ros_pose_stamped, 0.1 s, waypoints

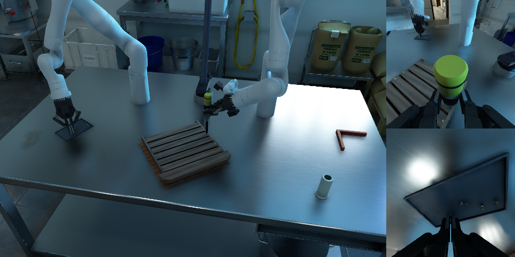R 399 -554 33, 30 23 -93, -61 80 0, 2. L 332 81 174, -28 -76 -58, -94 35 0, 31. Camera 1415 218 914, -78 -15 -61, -19 98 0
right_pose: {position: {x: 0.3990, y: -0.5545, z: 0.0333}, orientation: {x: -0.313, y: 0.930, z: 0.063, w: 0.183}}
right_gripper: {position: 0.0016}
left_pose: {position: {x: 0.3322, y: 0.0812, z: 0.1736}, orientation: {x: 0.508, y: -0.730, z: 0.261, w: 0.376}}
left_gripper: {position: 0.0314}

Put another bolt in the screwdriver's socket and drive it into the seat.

right_pose: {position: {x: 0.3987, y: -0.5539, z: 0.0305}, orientation: {x: -0.312, y: 0.930, z: 0.059, w: 0.184}}
right_gripper: {position: 0.0156}
left_pose: {position: {x: 0.3326, y: 0.0824, z: 0.1736}, orientation: {x: 0.509, y: -0.731, z: 0.260, w: 0.372}}
left_gripper: {position: 0.0004}
